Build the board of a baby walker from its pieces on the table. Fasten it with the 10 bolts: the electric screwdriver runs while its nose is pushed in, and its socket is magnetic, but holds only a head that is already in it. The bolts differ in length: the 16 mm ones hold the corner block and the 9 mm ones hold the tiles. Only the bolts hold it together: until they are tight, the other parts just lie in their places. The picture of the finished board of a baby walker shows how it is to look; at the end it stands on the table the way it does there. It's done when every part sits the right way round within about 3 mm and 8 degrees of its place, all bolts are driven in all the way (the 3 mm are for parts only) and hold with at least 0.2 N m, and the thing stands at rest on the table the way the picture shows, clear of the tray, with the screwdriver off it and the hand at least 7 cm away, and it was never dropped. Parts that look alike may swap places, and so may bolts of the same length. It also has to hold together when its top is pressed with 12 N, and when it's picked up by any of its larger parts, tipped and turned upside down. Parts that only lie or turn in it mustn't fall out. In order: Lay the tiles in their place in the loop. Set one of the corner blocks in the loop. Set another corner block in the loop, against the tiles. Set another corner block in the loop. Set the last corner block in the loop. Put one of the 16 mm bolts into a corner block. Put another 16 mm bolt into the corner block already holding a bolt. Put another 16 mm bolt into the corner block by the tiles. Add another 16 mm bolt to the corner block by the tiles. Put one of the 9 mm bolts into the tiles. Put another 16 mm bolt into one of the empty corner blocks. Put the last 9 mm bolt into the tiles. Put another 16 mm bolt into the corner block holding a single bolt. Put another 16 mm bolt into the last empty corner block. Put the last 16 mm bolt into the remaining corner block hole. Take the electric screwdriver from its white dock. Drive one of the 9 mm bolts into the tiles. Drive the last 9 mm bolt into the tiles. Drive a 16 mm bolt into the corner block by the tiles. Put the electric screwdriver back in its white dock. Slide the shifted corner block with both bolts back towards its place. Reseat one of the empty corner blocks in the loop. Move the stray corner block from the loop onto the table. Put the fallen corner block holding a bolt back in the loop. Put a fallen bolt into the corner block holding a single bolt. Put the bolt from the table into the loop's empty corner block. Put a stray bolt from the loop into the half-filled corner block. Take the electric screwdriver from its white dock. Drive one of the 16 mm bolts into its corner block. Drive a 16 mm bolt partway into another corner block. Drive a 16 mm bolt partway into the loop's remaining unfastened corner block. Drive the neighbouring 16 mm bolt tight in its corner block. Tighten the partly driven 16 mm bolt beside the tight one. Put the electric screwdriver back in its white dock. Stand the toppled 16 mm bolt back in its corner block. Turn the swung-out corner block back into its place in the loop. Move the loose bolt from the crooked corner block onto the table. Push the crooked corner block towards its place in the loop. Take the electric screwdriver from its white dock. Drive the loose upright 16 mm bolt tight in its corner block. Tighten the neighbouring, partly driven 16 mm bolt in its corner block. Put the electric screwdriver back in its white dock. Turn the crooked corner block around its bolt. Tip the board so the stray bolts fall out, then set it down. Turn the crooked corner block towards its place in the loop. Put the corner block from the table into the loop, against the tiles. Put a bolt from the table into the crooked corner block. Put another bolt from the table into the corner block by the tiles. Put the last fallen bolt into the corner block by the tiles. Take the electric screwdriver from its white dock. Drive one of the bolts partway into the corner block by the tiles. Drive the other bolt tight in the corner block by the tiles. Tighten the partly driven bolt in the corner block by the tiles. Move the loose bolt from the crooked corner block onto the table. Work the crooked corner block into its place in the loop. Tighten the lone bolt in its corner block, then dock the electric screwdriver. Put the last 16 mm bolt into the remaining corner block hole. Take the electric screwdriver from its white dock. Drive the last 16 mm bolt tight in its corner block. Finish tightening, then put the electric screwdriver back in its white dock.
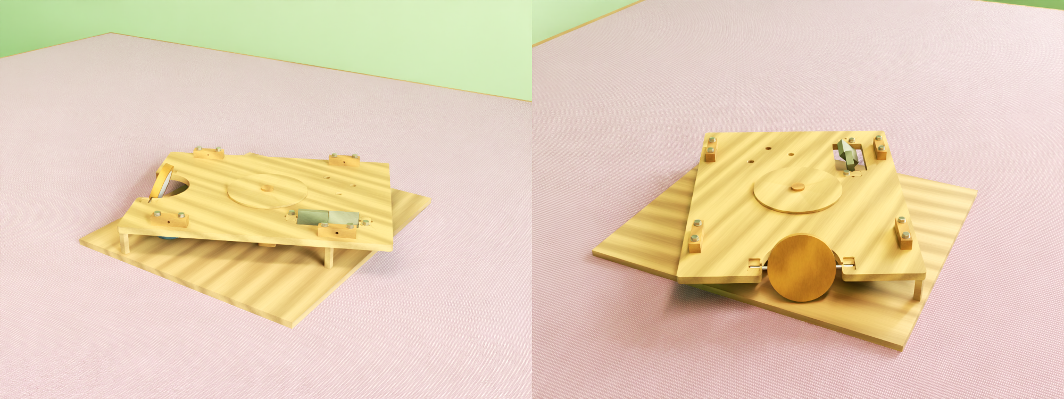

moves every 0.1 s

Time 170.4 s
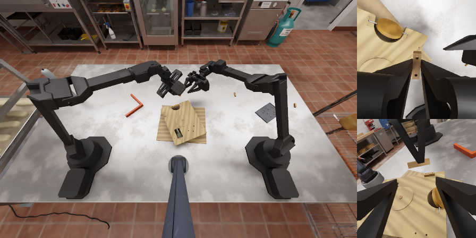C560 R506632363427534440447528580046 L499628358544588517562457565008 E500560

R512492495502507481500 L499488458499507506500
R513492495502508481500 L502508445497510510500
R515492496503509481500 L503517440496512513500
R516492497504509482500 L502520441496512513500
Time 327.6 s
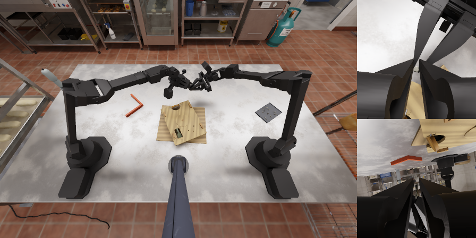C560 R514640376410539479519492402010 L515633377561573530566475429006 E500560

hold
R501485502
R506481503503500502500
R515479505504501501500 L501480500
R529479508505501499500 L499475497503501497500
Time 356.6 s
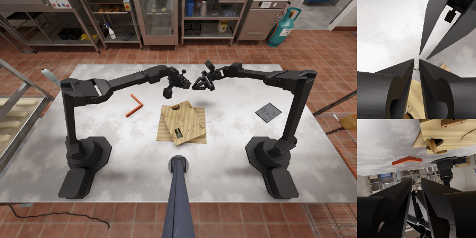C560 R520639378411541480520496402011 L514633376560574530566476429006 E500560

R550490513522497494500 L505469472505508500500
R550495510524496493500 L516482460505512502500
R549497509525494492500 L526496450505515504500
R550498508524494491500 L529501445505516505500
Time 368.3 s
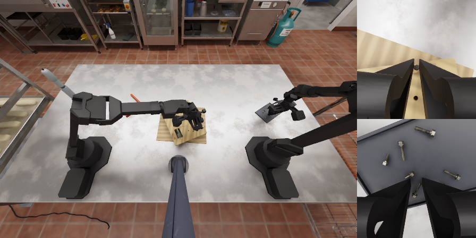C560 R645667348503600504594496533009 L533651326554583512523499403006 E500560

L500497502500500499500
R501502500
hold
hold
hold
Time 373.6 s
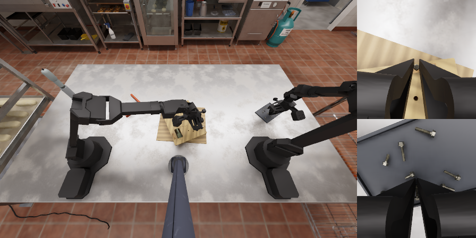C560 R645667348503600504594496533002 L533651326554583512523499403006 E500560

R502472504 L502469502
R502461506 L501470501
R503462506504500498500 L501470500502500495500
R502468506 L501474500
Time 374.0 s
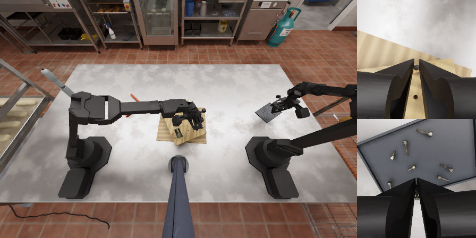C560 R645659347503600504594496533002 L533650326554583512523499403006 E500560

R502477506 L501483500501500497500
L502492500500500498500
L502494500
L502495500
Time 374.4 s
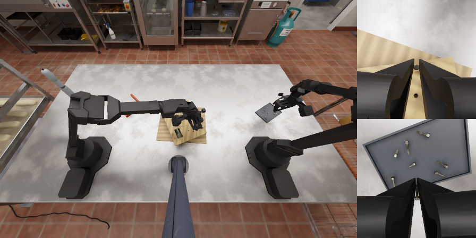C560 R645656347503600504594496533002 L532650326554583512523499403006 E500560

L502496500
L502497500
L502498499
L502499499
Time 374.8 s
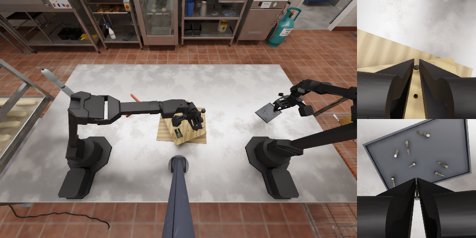C560 R645656347503600504594496533002 L532651326554583512523499403006 E500560

L502498499
L502498499
hold
hold
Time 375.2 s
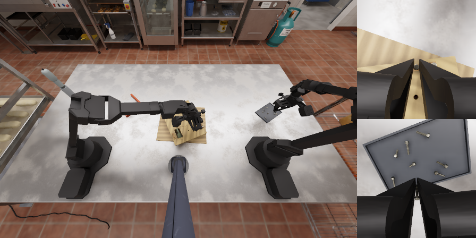C560 R645656347503600504594496533002 L532652326554583512523499403006 E500560

hold
hold
hold
hold
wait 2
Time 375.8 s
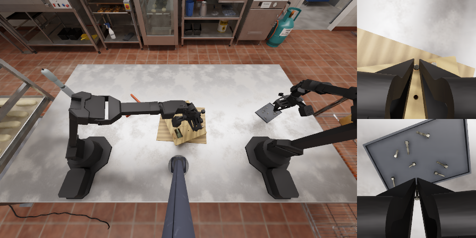C560 R645656347503600504594496533002 L532652326554583512523499403006 E500560

hold
hold
L502495499
L503496499
hold
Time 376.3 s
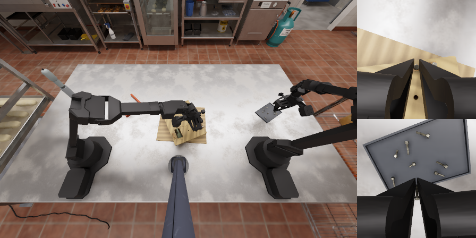C560 R645656347503600504594496533002 L532652326554583512523499403006 E500560

L503497499
L503496499
L503497499
R502492505
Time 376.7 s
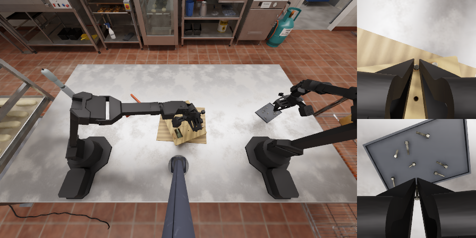C560 R645656347503600504594496533002 L532653326554583512523499403006 E500560

L502496499
hold
hold
hold
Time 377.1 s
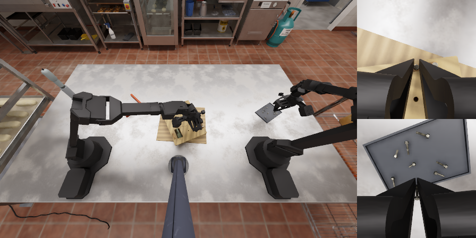C560 R645655348503600504594496533002 L532653326555583512523499403006 E500560

hold
hold
hold
hold
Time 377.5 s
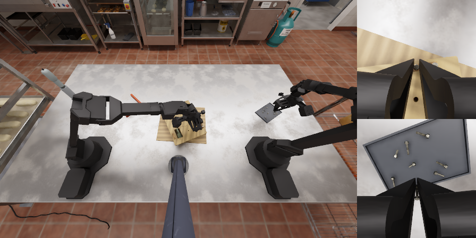C560 R645655348503600504594496533002 L532653326555583512523498403006 E500560

L502494499
L503485500501500497500
L505473502502500495500
L504471501
L502472500501500496500
L501473499
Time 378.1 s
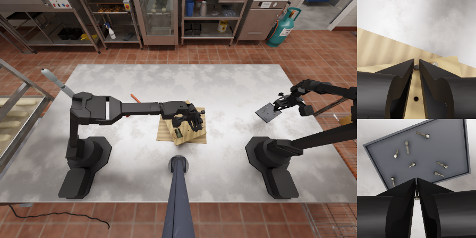C560 R645655348503600504594496533002 L532653326554583512523499403006 E500560

hold
L502481498501500496500
L502491498500500498500
L502493498
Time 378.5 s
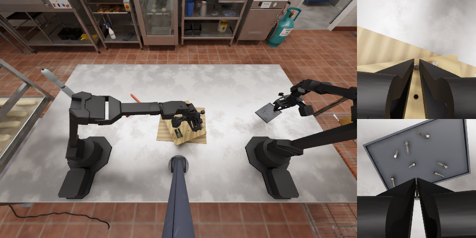C560 R645655348503600504594496533002 L532653326554583512523499403006 E500560

L503493499
L503494499
L503495499
hold
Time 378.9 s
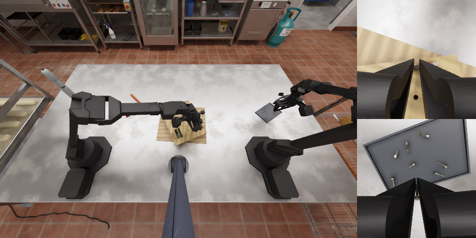C560 R645655348503600504594496533002 L532653326555583512523499403006 E500560

hold
hold
hold
hold
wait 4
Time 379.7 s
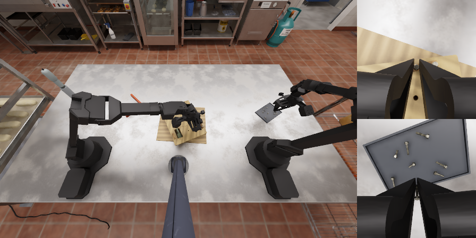C560 R645655348503600504594496533002 L532653326555583512523499403006 E500560

hold
hold
hold
hold
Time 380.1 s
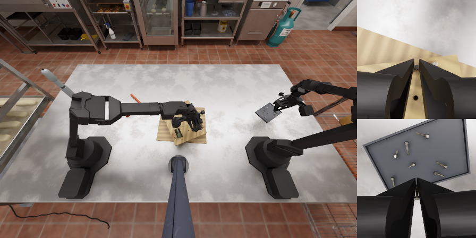C560 R645655348503600504594496533002 L532653326555583512523499403006 E500560

hold
hold
hold
hold
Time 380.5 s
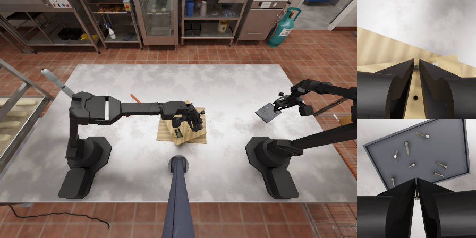C560 R645655348503600504594496533002 L532653326555583512523499403006 E500560

hold
hold
hold
hold
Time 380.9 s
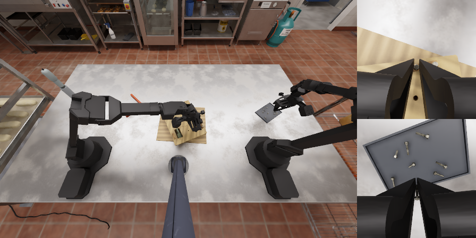C560 R645655348503600504594496533002 L532653326555583512523499403006 E500560

hold
hold
hold
hold
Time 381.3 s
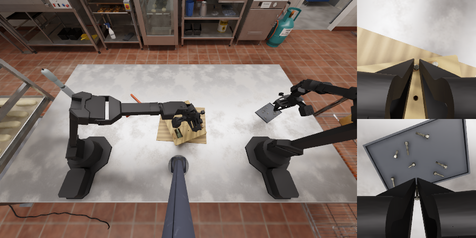C560 R645655348503600504594496533002 L532653326555583512523499403006 E500560

hold
hold
hold
hold
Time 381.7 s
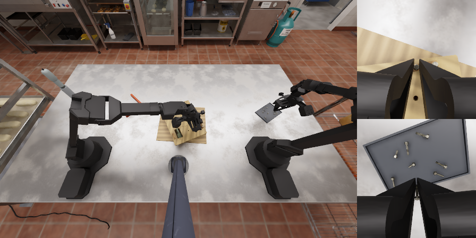C560 R645655348503600504594496533002 L532653326555583512523499403006 E500560

hold
L502494499501500499515
R498494507502501500500 L502490500501500498505
R493496511503503502500 L502484501501500497500
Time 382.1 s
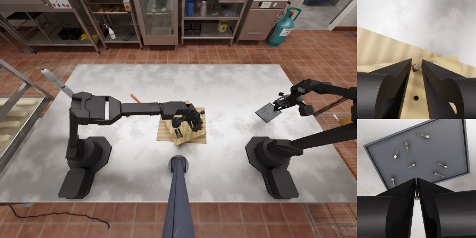C560 R645655348503600505594496533002 L532653326555583512524499403011 E500560

R484496519504506505500 L503483501
R475496526504508508500 L503482501
R464495533505510510500 L503474501501500496500
R456494538505512513500 L503464501501500495500
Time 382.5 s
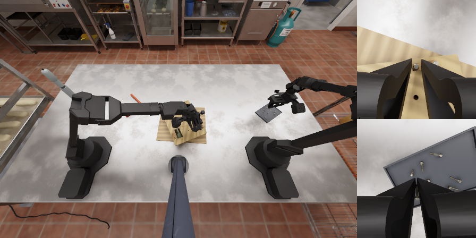C560 R636655354495600508597503523002 L532654326554583512523499403011 E500560

R450493541504513515500 L501452503502500494500
R448493541503513516500 L497441505503499494504
R445491539502513516500 L488437514505498496500
R443490536501513516500 L477440524507497499500
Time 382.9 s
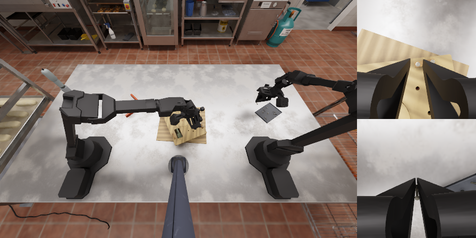C560 R620655366479597511598520508002 L529644327554583514524501403015 E500560

R440489532500513516500 L468444533508496502500
R439489529499513516500 L463448538509495503500
R439489526498512517500 L461451539510494504500
R438488524497512517500 L460452538510494504500
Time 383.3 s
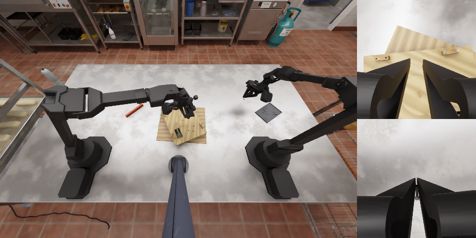C560 R600653373464593512593537493002 L518634338547585524528511405015 E500560

R438487521495512517500 L459453536510494504500
R437484519494511517500 L458453535510493504500
R437483515493510517500 L458457534510493503500
R437483513493510517500 L460462533510493503500
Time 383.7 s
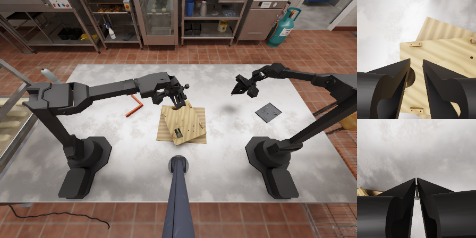C560 R581650378450586510583551477002 L505625349539586534533522408015 E500560

R436483510491510516500 L469477529508494503500
R436484508490510516500 L480493526506496503500
R435484505489509516500 L491502519
R435484502489509516500 L498504512
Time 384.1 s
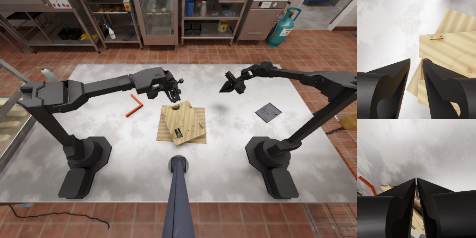C560 R561647379437577505570560460002 L499625356533585540536528411015 E500560

R435484500488508516500 L501505507
R435482498487508515500
R435481496486507515500 L501498503
R435478493485507515500
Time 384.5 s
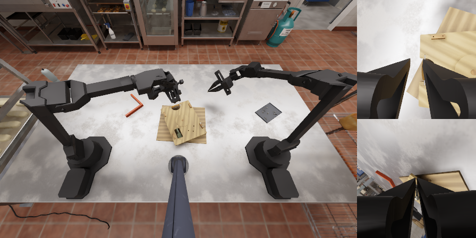C560 R541644377426567500556561444002 L499627357533585540536528411015 E500560

R436478489484506515500
R437478485483506514500
R439479482482505513500
R440479479481505513500
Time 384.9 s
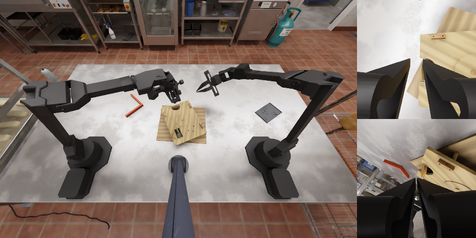C560 R522640371418556492544554428002 L499627357533585540536528411015 E500560

R441479478481504513500
R442480477481504512500
R449480479484503510500
R457481482486502509500
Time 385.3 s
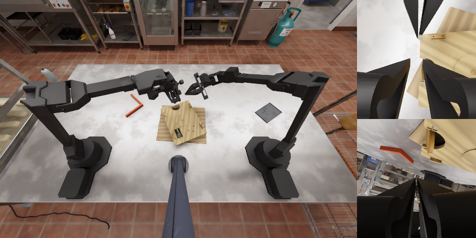C560 R505637363412545484536540416002 L499627357533585540536528411015 E500560

R467482488490501507500
R476484493492501506500
R484485497
hold
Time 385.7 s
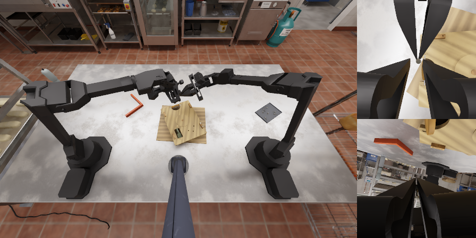C560 R499635360410540481533533412002 L499627357533585540536528411015 E500560

hold
hold
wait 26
L503492502
L506491502
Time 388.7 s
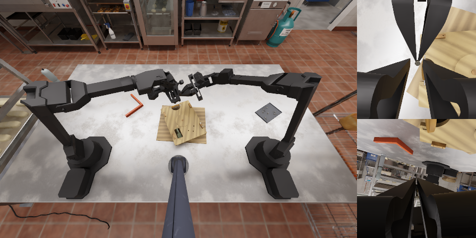C560 R498635359410539481533533412002 L499628357533585540536528411015 E500560

L507492503
hold
L506492502
L505493501
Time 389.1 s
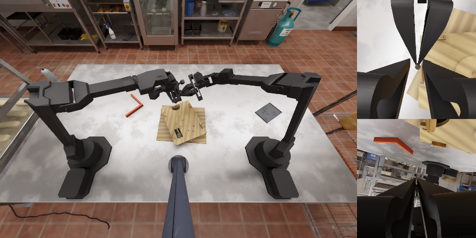C560 R498635359410539481533533412002 L500628358533585540536528411015 E500560

L504493502
L503493503
hold
L503492503502500498485
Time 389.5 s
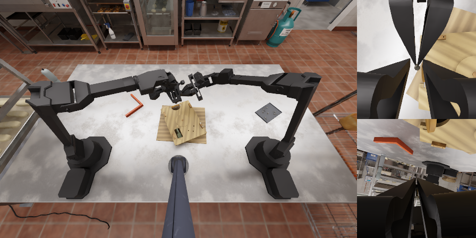C560 R498635359410539481533533412002 L500628358532586540536528411015 E500560

hold
hold
hold
hold
hold
hold
hold
hold
hold
hold
hold
hold
R497491501501500502500
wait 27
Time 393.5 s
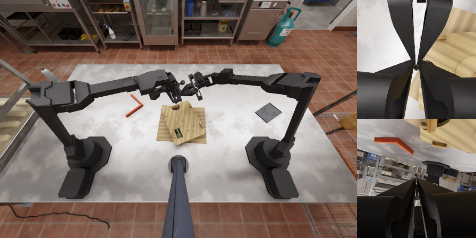C560 R498635360410539481533533412002 L501628358532585541536529411006 E500560

R497490500501500502514
R497489500501500502509 L502489502
R498487501 L501486502
R498486501502501503500 L501485501502500497500
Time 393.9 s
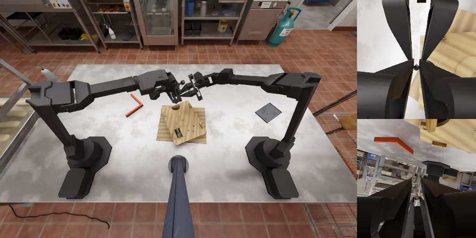C560 R498635360410539481533533412011 L501628358532585541536529411006 E500560

hold
R504484502503500503500
R511481502503500502500 L501484501
R523479507506499501500 L499480498
